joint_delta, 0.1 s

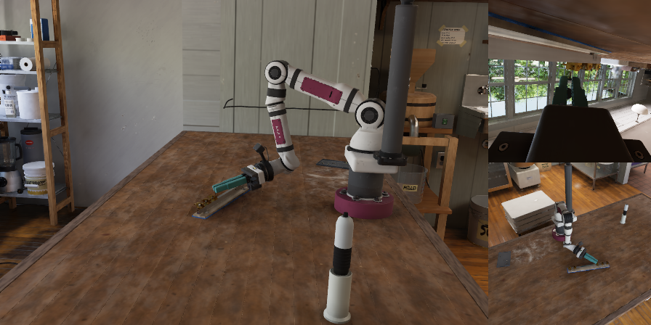R joints 17 64 131 101 105 -44, 434 47 58, 84 49 -23, -50 87 0, 6. Camera 251 1308 470, 8 -96 -25, -100 -9 2

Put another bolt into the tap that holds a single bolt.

R498515490496514492497
